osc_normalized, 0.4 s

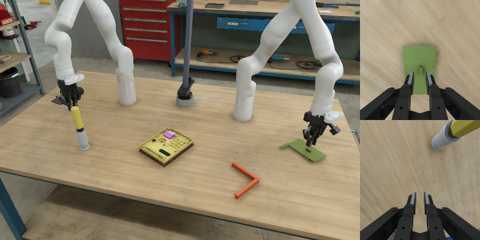R 400 -442 149, 3 -1 -100, 94 -35 3, 16. L 290 638 69, 3 3 -100, 71 -71 0, 24. Camera 1350 345 812, -80 -22 -55, -26 96 -1

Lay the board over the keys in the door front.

[0.000, 0.000, 0.000, 0.000, 0.000, 0.000, 0.63, -0.002, 0.009, -0.033, 0.010, -0.004, 0.001, 0.44]
